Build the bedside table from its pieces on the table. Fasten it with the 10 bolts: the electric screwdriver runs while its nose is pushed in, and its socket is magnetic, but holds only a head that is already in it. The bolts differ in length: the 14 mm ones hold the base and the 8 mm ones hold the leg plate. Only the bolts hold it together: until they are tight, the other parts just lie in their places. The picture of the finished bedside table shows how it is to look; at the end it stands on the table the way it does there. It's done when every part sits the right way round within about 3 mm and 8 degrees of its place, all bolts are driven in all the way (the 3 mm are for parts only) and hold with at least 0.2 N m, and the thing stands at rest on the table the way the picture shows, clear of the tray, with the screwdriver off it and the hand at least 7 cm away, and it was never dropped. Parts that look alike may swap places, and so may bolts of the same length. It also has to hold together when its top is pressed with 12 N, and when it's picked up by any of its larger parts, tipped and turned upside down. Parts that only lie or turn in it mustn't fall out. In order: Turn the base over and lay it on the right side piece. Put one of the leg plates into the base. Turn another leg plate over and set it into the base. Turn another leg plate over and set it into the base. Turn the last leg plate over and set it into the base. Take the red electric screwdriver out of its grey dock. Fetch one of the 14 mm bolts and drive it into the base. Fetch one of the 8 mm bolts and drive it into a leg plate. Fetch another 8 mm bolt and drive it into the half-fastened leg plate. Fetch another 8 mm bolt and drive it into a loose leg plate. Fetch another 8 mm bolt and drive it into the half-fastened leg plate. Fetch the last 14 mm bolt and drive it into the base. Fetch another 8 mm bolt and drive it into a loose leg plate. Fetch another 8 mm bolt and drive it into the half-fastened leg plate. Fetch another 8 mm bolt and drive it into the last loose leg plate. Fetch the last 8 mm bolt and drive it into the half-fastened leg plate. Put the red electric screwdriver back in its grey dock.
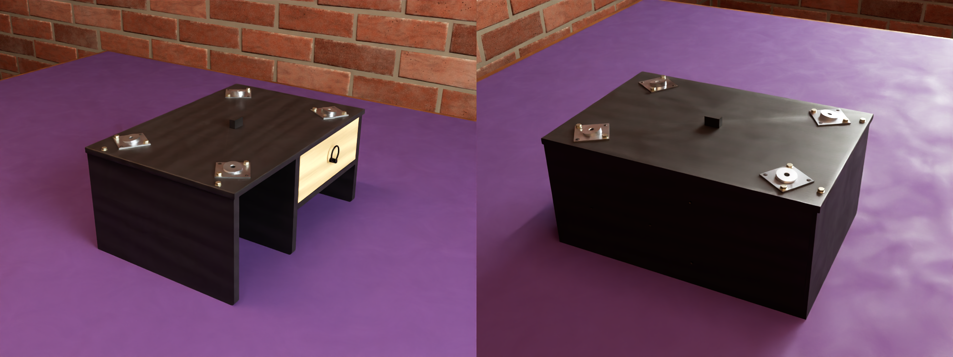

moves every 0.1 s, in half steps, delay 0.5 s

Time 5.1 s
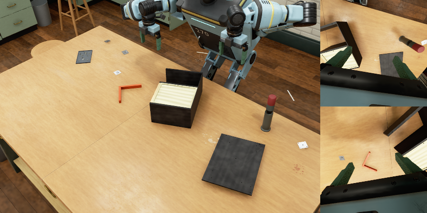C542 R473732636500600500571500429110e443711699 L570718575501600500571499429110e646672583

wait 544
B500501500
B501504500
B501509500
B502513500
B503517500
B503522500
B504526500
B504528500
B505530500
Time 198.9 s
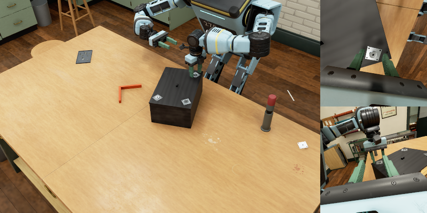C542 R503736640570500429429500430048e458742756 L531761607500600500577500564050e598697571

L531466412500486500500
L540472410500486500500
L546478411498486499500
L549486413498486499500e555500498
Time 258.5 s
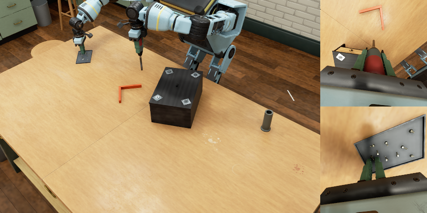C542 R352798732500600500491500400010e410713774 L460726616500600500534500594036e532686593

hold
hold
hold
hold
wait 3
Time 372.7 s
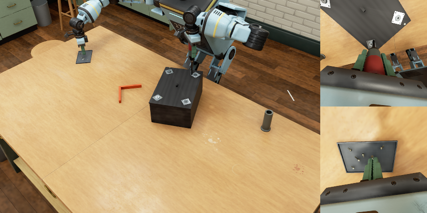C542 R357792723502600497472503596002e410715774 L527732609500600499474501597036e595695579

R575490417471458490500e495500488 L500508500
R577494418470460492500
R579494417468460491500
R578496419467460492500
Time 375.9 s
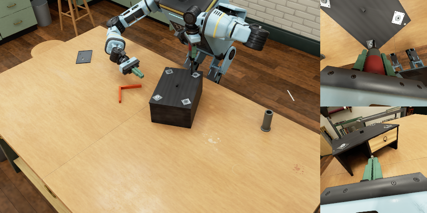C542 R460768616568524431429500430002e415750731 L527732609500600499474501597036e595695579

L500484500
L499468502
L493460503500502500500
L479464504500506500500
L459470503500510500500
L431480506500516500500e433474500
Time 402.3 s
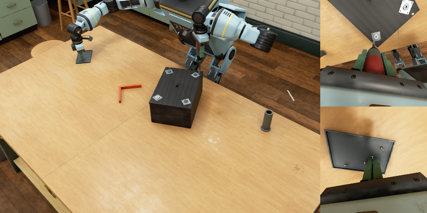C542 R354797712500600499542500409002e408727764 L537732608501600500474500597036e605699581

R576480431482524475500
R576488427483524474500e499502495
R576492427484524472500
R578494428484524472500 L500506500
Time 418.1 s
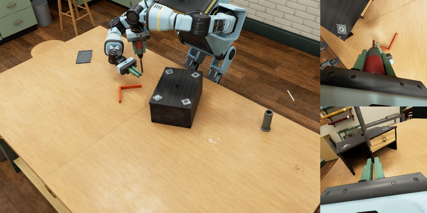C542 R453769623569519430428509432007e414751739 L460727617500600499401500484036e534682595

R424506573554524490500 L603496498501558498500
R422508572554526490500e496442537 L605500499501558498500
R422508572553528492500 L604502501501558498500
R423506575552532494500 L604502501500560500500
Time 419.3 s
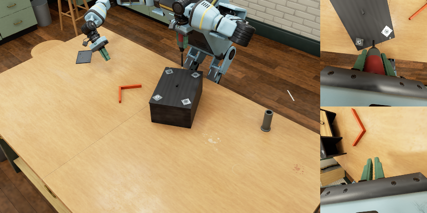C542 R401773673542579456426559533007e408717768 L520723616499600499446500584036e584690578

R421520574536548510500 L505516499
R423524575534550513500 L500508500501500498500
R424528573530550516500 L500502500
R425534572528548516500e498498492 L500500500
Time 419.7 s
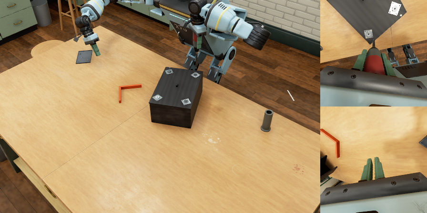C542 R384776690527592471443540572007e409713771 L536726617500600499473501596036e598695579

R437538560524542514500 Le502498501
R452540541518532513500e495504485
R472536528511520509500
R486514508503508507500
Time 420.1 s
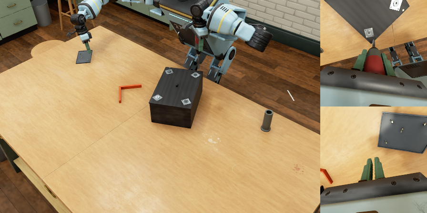C542 R367781707511599487473515595007e409712772 L536728617500600500474500597036e599696579

R498514503
hold
hold
hold
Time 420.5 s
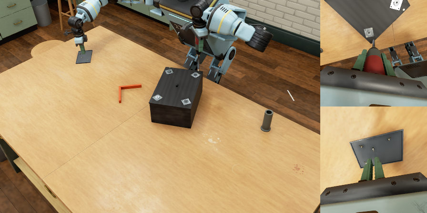C542 R356789717501600499498501600007e408713770 L536728616500600500474501597036e599696579

hold
hold
hold
hold
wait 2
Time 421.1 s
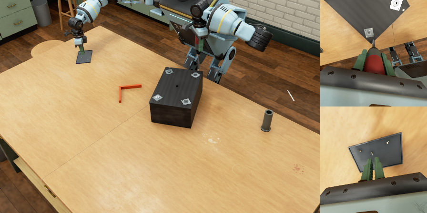C542 R355791718500600500498500600007e408713769 L536728617500600500474501597036e599696579

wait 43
R500502500
R500506500
R500510500500498500500 L500500500
R500518500500496500500
R500524500500496500500 L502502501
R500522500 L502504501
R498518499500498500500 L500504500
R500516500 L500506500
R500512500 L500508500
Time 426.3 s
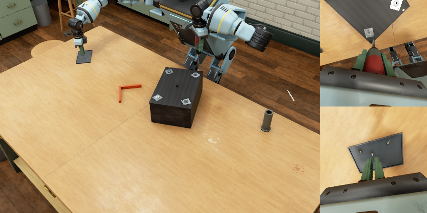C542 R355792718500600500497500600007e408714769 L536729616500600500474501597036e599696579

R500506500 L500508500
R500504500 L498508499
hold
L500504500
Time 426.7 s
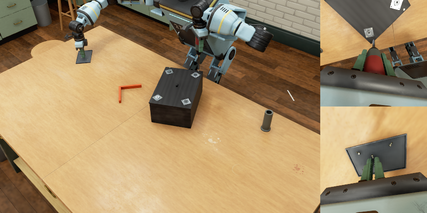C542 R355797717500600500495500600007e408716768 L536729617500600500474501597036e599697579

hold
hold
R500504500500500500493
hold
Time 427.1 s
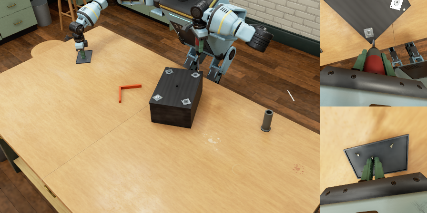C542 R355798718500600500495500600007e408716767 L536731616500600499474501597036e599697579

hold
hold
hold
hold
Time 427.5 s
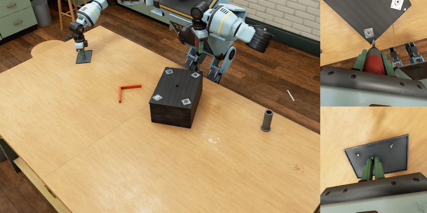C542 R355798718500600500495500600007e408716767 L536731617500600499474501597036e600698579

hold
hold
hold
hold
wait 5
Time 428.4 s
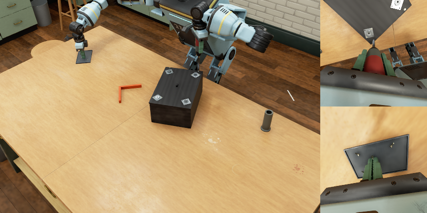C542 R355798717500600500495500600002e408716767 L536731617500600499474501597036e600698579

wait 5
R500498500 L500500500
R500490500 L500502500
R507476492497494498500 L500504500
R517464482496488495500 L500506500
R534460467491478492500 L500508500
R552462447484466488500 L500510500
R565470434479458485500
R573480427476454486500e499496497 L501508498
R577488425473454486500
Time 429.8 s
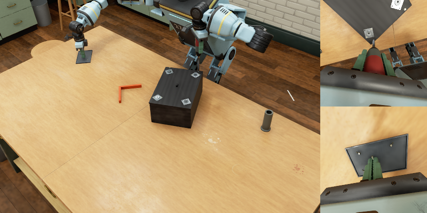C542 R356795716501600499492501600002e408715769 L536732617500600499474501597036e600698579

R576490422471454490500
R575494424470454492500 L500508500
R575494424467456492500
R576496427467458492500e496510484
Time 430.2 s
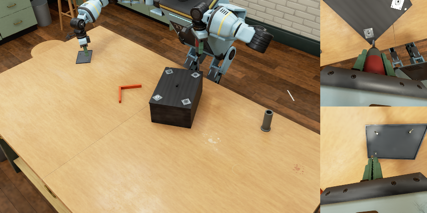C542 R369787704511599488466516593002e408714770 L536732617500600499474501597036e600698579

R576496427465458496500
R577496425464458497500
R579498426462460498500 L500508500
R577498425461462500500
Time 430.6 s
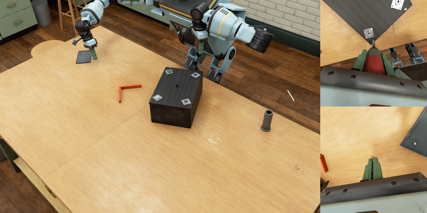C542 R386785688525593473439537570002e408716767 L536732617500600499474501597036e600698579

R573498427460464502500
R575498428457466502500e498528471 L501508498
R577498429456468504500
R577496429456470507500
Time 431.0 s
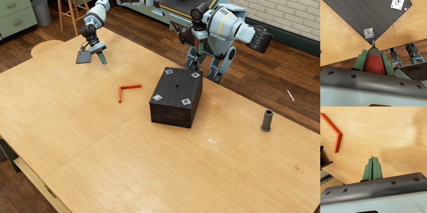C542 R403784671539583460423553535002e407720762 L536733617500600499474501597036e600698579

R576494427454470507500
R574490426454472507500 L500508500
R574488426453474509500
R574484426450478510500e514548453
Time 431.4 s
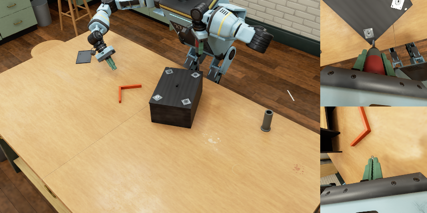C542 R420784655550569448417556495002e406727756 L536733616500600500474500597036e600698579

R573480427450480510500
R570472430452482511500
R567466435452484511500
R552462447459488511500 L503508499
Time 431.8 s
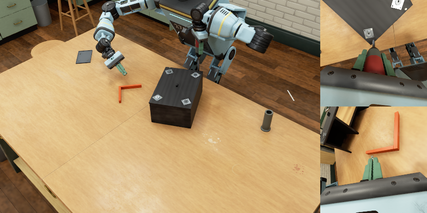C542 R437782639559553440420543459002e408737746 L536733617500600499474501597036e600698579

R537462461470492508500
R520470477484496504500 L500508500
R510482492
R501490498
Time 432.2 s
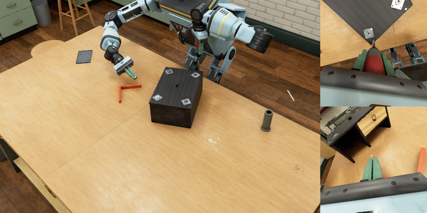C542 R453776623566534433426516435002e413748735 L536733617500600499474501597036e600698579

R499498502500500500500
hold
hold
hold
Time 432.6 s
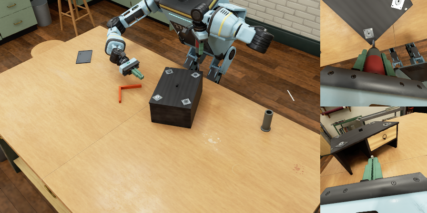C542 R460769616568524431429500430002e415751730 L536733617500600499474501597036e600698579

hold
hold
hold
hold
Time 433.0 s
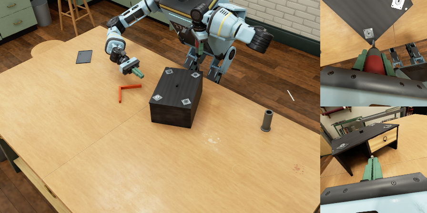C542 R460768616568524431429500430002e415751731 L536733617500600499474501597036e600698579

L501508498
hold
hold
L502506501
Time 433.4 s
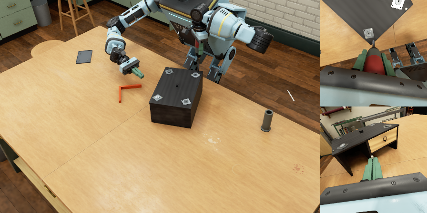C542 R460769616568524431429500430002e415751731 L536733617500600499474501597036e600698579

hold
L502504501
L500500500
L500498500
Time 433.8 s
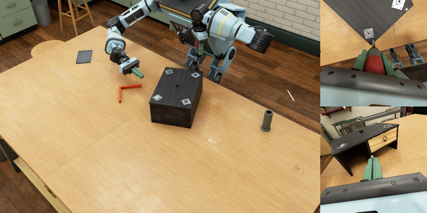C542 R460769616568524431429500430002e415751731 L536734616500600500474500596036e600699579

hold
L502500501
hold
hold
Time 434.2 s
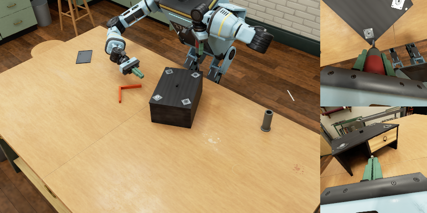C542 R460769616568524431429500430002e415751731 L536733617500600499474501597036e600698579

hold
L500502500
hold
hold
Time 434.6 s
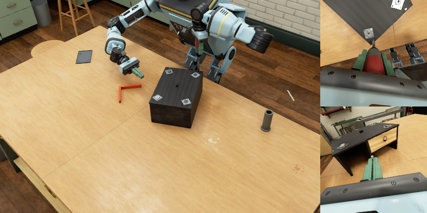C542 R460769616568524431429500430002e415751731 L536733617500600499474501597036e600698579

hold
L500496500
L502490501
L502476501
R500500500 L499464502
L486462501500502500500
L472464500500506500500
L449474500500512500500
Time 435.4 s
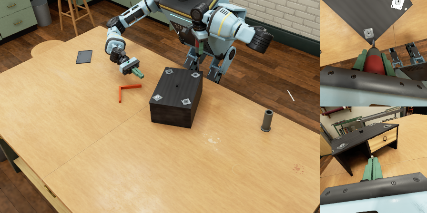C542 R460769616568524431429500430002e415751731 L536732617500600499474501597036e600698579

L428486499500518500500
L412494499500520500500e416482497
L403496498499522502500
L400496501499522502500
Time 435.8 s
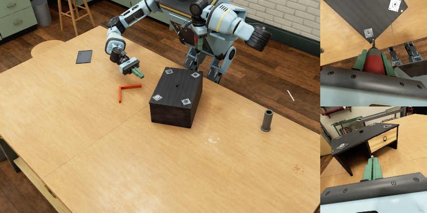C542 R460769616568524431429500430002e415751731 L534725617500600500476500597036e595694579

L401498502499522502500e420476513
L401500499499524502500e426472519
L402496497499524502500
L399496498500522500500
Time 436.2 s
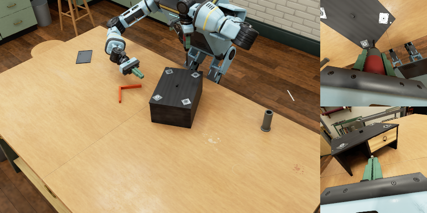C542 R460769616568524431429500430002e415751731 L515723616501600500491500600036e577691578

L399498498500522500500
L401498499501524503500
L402498497501524503500
L415502498499520502500
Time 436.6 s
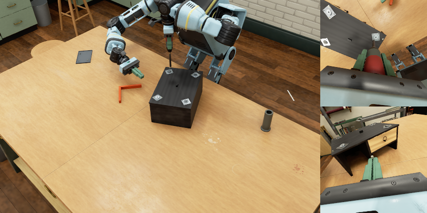C542 R460769616568524431429500430002e415751731 L493722616501600499509501600036e558687582

L431508499499516502500
L455510497499510502500
L478512498499506502500
L494510499e500500500
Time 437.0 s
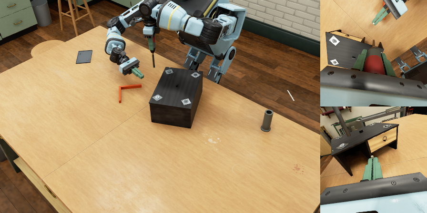C542 R460769616568524431429500430002e415751731 L471722616501600500526499597036e540688589

L500506500
hold
L500500500
hold
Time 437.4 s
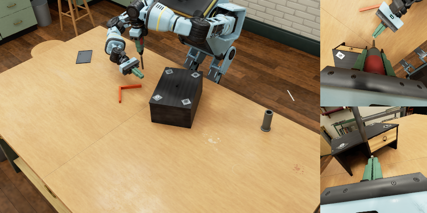C542 R460769616568524431429500430002e415751731 L461725616501600500534500594036e531689593

hold
hold
hold
hold
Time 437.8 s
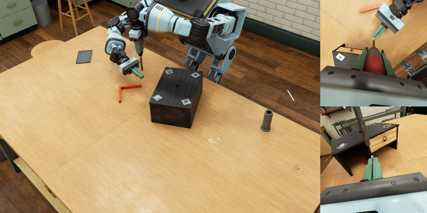C542 R460769616568524431429500430002e415751731 L461726616500600500534500594036e532689593

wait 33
L500502500
L499508502
L499516502
L497524501
L498526499
L500522500
R500498500 L501514503
L499506502
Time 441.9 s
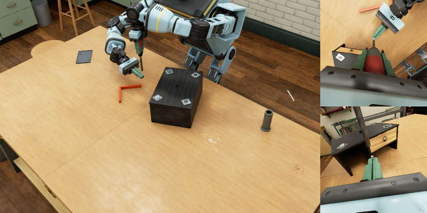C542 R460769616568524431429500430002e415751731 L460728616500600500534500594036e531690593

L500502500500492500500
L500502500500474500500
L500500500500456500500
L500500500500442500500
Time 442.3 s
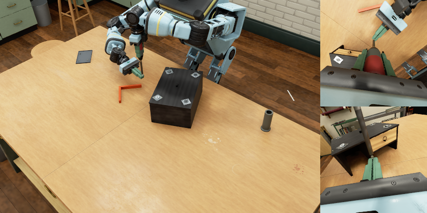C542 R460769616568524431429500430002e415751731 L460733616500600500534500594036e531693592

L501500503500434500500
L501500503500432500500
L500500500500430500500e503486502
L500500500500430500500
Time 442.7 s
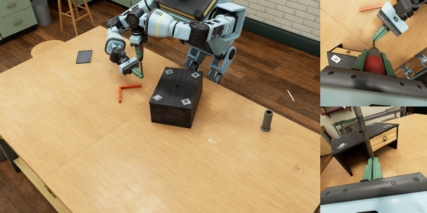C542 R460769616568524431429500430002e415751731 L460734616500600500521500598036e531693592

L500500500500430500500
L499502502500430500500
L499500502500430500500
L499498502500432500500
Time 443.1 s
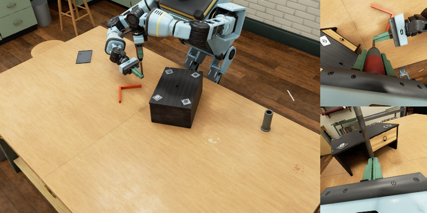C542 R460769616568524431429500430002e415751731 L460734616500600500472500596036e532691592

L499498502500430500500
L499498502500430500500e503484507
L499500502500432500500
L499500502500436500500
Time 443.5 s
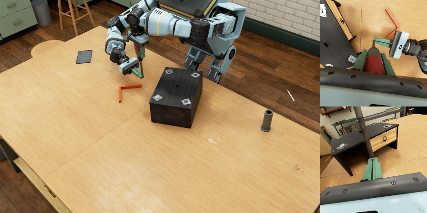C542 R460769616568524431429500430002e415750731 L460734616500600500427500568036e532689593

L499498502500446500500
L500502500500462500500
L502502501500476500500
hold
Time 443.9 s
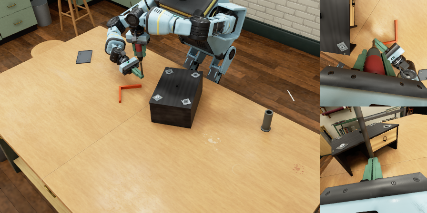C542 R460769616568524431429500430001e415751731 L460734617500600500402500521036e533686594

hold
L500500500
hold
hold
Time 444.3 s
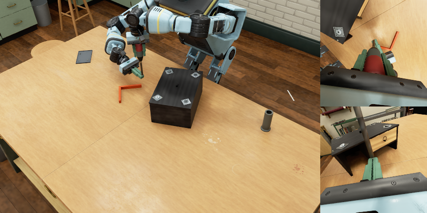C542 R460769616568524431429500430002e415751731 L459734617500600499401500486036e533685594

hold
hold
hold
hold
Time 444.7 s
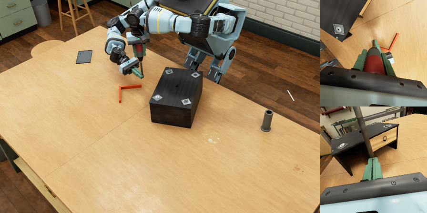C542 R460769616568524431429500430002e415751731 L460734617500600499401500483036e533685594

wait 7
R500498500498500499514
R500500500
R500500500500500500500
hold
hold
R498500503 L500492500
R495498509500500500495 L500486500
R483496520502500501500 L499476502
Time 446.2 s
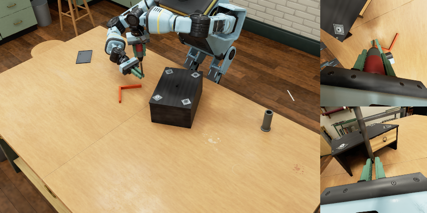C542 R460768616568524431429499430016e415751731 L460735617500600500401500483036e533685594

R469496533502500504500 L499464502
R454496547507498509500 L505458496500502500500
R444498560511498513500 L513460489500508500500
R435500566512498519500e476450556 L530468473500520500500
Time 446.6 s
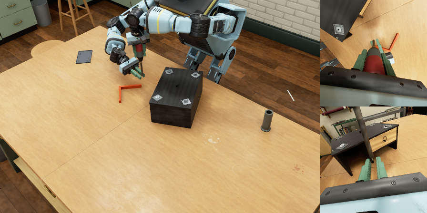C542 R459768616568524431429499430016e415751731 L460734617500600500401500483036e533684594

R429504572516498521500 L547480456500534500500
R427506573516498521500 L559490440500542500500
R426508574516498521500 L569496431500550500500
R424506573516496521500 L572496429500552500500e574512462
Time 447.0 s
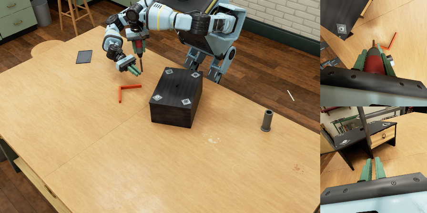C542 R451768625567530432429499429011e411746741 L460727616500600500401500484036e534681595

R427504573517496519500 L572496429500552500500
R427504573516498521500 L571498431500554500500
R424504573516498521500e501466538 L573500432498554499500
R421504574517496519500 L573498432498554499500
